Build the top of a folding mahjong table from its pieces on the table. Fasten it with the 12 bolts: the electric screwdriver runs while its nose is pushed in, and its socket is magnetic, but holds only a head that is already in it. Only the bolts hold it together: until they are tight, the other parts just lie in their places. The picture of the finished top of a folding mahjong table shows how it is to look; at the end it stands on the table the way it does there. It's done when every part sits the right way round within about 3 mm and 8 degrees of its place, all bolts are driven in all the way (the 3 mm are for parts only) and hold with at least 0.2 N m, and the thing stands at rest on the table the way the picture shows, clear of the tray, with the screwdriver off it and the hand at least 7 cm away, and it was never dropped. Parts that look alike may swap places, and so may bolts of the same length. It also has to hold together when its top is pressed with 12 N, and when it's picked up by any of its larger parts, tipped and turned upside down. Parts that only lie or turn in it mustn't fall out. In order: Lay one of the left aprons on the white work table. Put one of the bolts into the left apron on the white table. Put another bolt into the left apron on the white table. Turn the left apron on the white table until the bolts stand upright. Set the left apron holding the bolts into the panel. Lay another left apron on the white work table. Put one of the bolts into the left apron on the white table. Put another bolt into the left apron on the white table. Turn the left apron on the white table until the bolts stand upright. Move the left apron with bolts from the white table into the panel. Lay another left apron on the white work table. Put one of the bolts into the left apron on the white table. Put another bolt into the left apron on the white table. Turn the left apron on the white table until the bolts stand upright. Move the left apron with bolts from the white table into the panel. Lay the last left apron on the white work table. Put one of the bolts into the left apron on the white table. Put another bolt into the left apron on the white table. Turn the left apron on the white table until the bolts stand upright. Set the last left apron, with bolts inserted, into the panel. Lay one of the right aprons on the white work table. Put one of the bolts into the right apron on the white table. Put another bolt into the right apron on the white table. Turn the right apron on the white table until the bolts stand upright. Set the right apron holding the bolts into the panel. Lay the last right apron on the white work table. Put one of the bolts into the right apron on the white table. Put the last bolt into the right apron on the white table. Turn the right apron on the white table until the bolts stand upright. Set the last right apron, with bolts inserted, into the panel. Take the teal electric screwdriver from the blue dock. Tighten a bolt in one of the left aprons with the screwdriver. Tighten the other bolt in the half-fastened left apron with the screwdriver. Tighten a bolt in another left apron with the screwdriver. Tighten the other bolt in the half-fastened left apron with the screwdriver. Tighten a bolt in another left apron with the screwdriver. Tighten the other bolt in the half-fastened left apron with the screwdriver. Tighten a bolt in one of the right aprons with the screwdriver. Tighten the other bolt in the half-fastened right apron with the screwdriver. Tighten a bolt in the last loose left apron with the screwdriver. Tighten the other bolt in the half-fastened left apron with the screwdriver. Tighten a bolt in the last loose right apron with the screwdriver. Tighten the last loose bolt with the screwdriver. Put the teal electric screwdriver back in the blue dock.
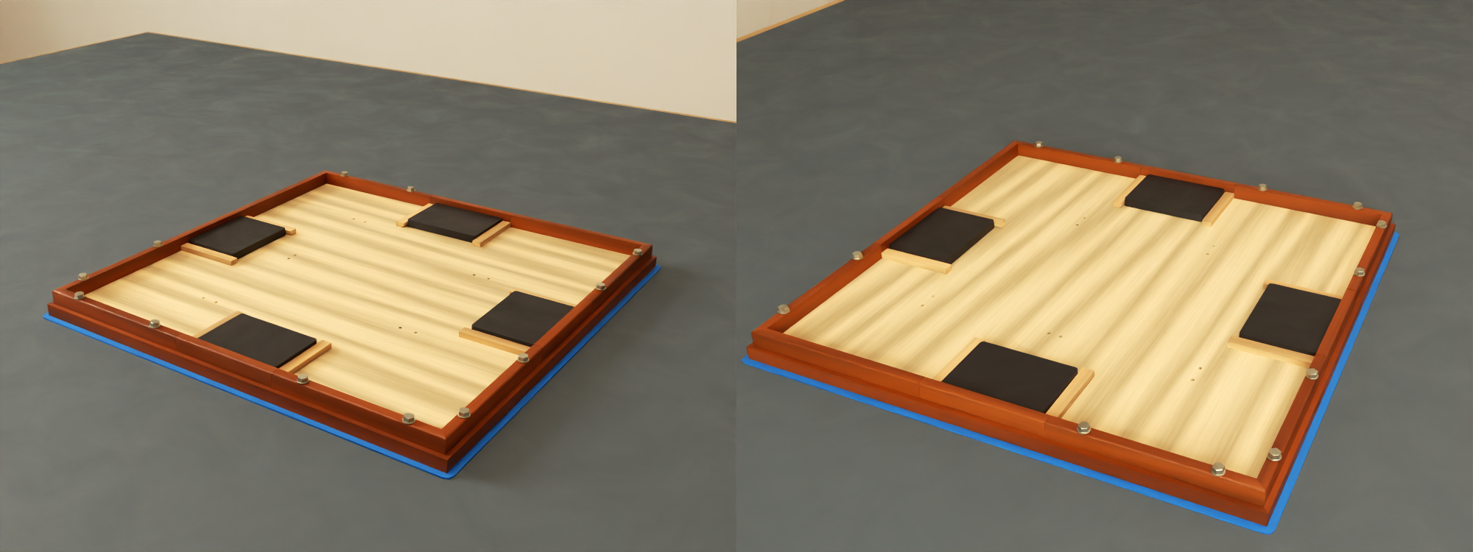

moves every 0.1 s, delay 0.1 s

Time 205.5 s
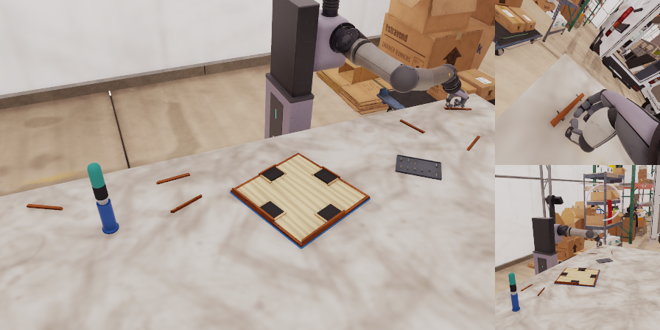C537 R711718642496599511597501526005t515527590i515552591m506536559r492534554e633657586

R510499505497460498500r500500501
R511499504497460498500t500499500
R511499504498459497500m500501501
R511498505498459497500
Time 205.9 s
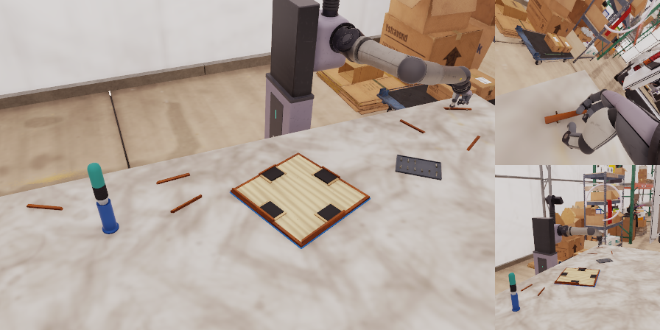C537 R714718643494600506578501563010t515523591i514556591m505536562r492534555e638650589

R510499506499459497500
R509498507500460497500
R508499507500461497500
R507499505500467497500
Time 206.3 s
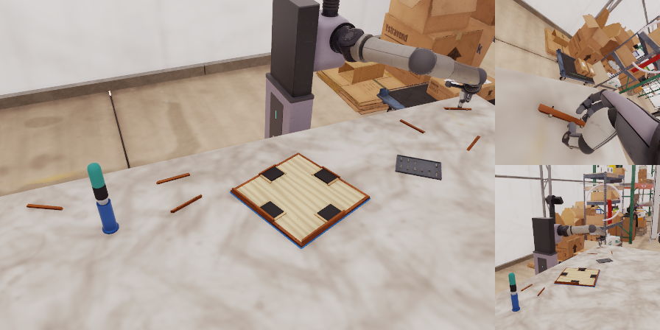C537 R718717645496600502534500594011t515523591i514556591m505537562r492534555e650647599

R506500504499474497500
R503501502500483498500
R501501502500490499500
hold
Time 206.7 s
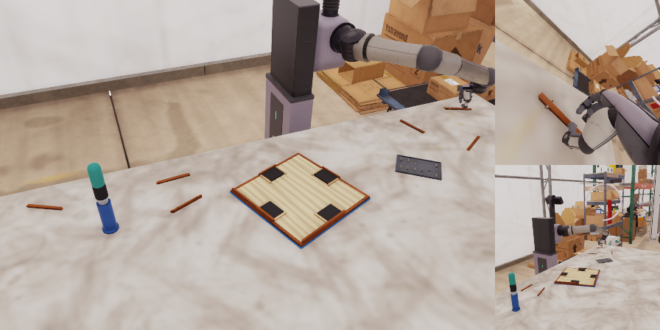C537 R721718646499600501505499600011t515523591i514556591m505537562r492534555e655648605

hold
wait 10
R498501500
R495505500
R493509500500501500500
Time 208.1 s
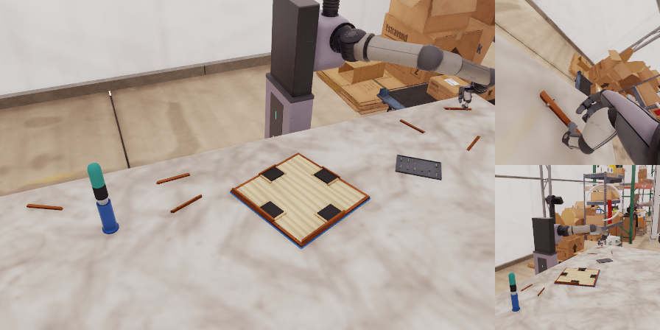C537 R721718646499600501503499600011t515523591i514556591m505537562r492534555e655648605

R493513500
R495513501
R497510501
R498506501
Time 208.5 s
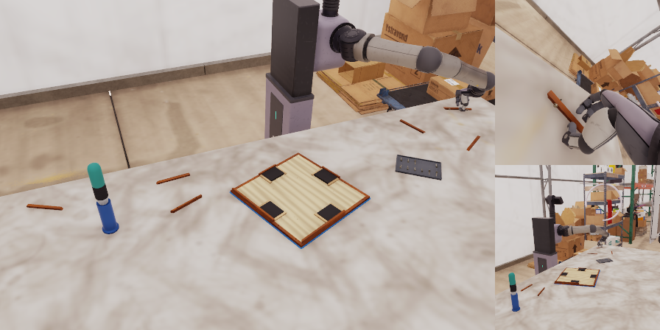C537 R719723646499600501504499600011t515523591i514556591m505537562r492534555e655650604

hold
R499501501
hold
hold
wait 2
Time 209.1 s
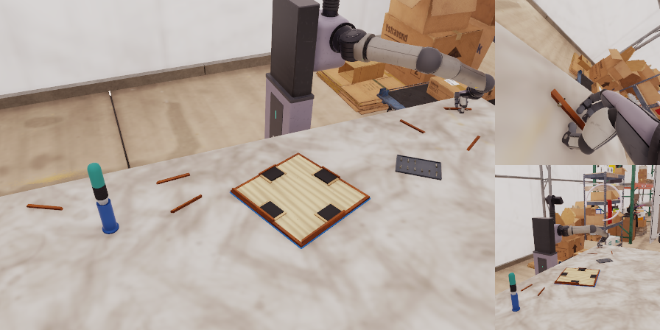C537 R718724646499600501504499600011t514523590i514556591m505537562r492534555e655650604

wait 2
Ri500500501
R499501500t500503500i500498501
Rt500502500i500499500
R499502500t500504499i500496499m500500498r500500499
Rt500506498i501494498m500500497r500500497
hold
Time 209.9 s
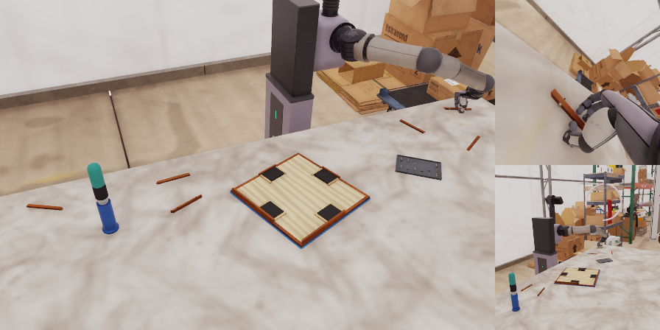C537 R718724646499600501504499600005t514527589i515552590m505537561r492534554e655650604

Rt501504499i501496499m500500497
Rt501503499r500500498
R500501500i500497499m500500497r500500498
Rt500503499r500500498
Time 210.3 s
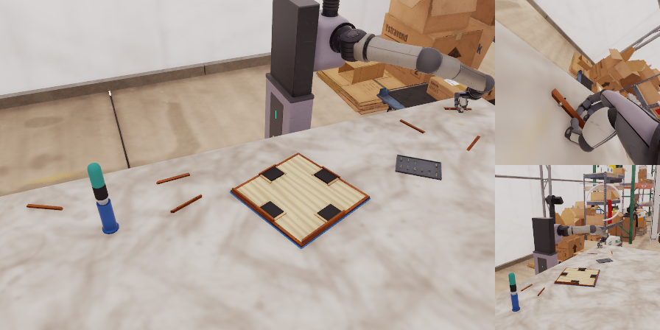C537 R718724646499600501504499600000t515530589i516550590m505537558r492534552e655650604

Rt500501500i500498500m500500497r500500498
R500502500t500500501i500499501r500500498
Ri500500501m500501499r500501499
Rm500500501
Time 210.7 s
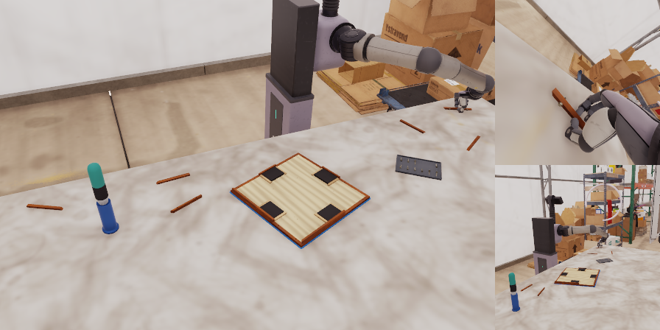C537 R718724646499600501504499600001t515530589i516550590m505537555r492535549e655650605

Rt500503499i500497499
R499502500t500504499i500496499m500500499r500501499
hold
Rt500504499r500501498
Ri501495499m500501499
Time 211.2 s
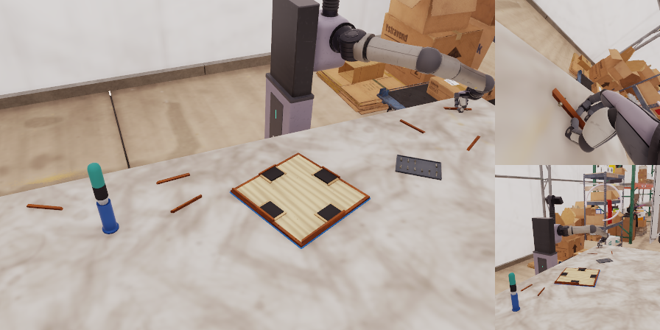C537 R718724646499600501504499600000t515531589i515549590m505537554r492536548e655650604

Rm500501499
Rt500504499
Rt500505498
R499502500
Re503491505
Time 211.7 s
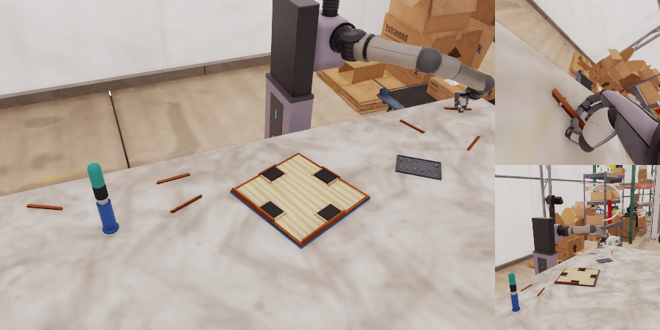C537 R718724646499600501504499600000t515531589i516549590m505538553r492536547e655650604

hold
hold
R499501500
R499499500499500500500m500500499
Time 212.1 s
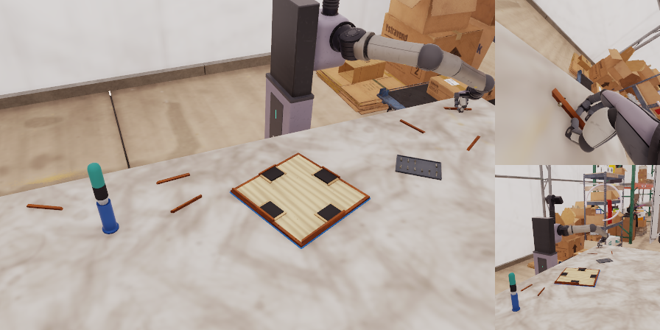C537 R718724646499600501504499600000t515531589i516549590m505538553r492536547e656648606

R499496500
R499492500i501495498
R499489501500498500500i501494497
R498489502500494500500
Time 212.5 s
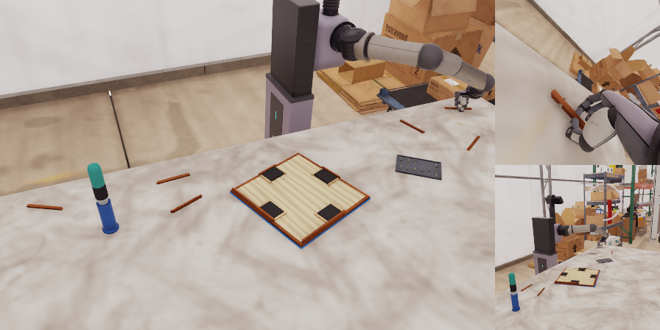C537 R718723646499600501504499600000t514531589i516549591m505538552r492536547e656647605

R496492503500488500500
R494496505500482500500
R493498505500479500500
R492499506500478500500
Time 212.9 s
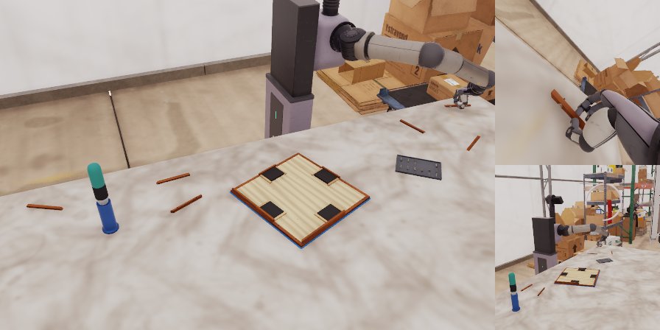C537 R717721647499600501489499599000t514531589i516549591m505538552r492536547e657647607

R492499506500478500500
R492499506500478500500
R492499506500478500500
R492499506500478500500t501505499
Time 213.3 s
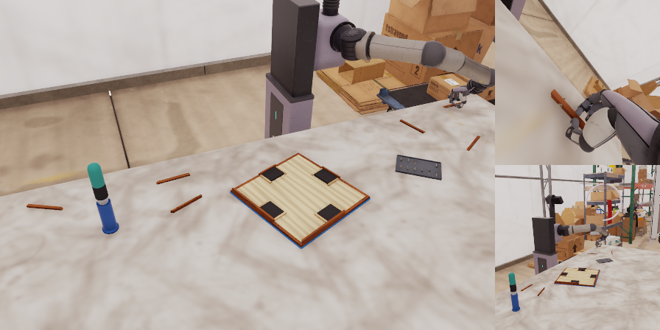C537 R714721649499600501460499592000t514531589i516549591m505538552r492536547e660647612

R493499506500478500500
R492499506500477500500
R492500505500477500500t501505498
R493499505500478500500
